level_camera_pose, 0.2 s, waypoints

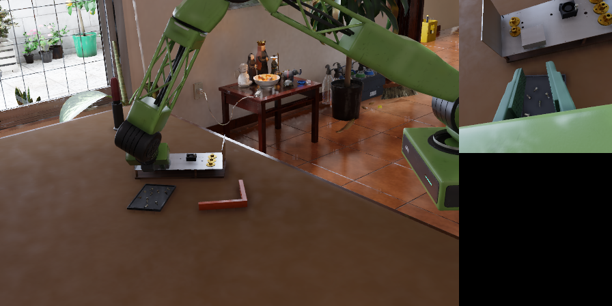R -242 652 1459, 2 64 76, 100 0 -3, 34. Base. Camera 725, -2 39 92, 100 4 0
R439663615502564576600500497034 B500500500

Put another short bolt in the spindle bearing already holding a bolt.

R438664613490559580599500512034
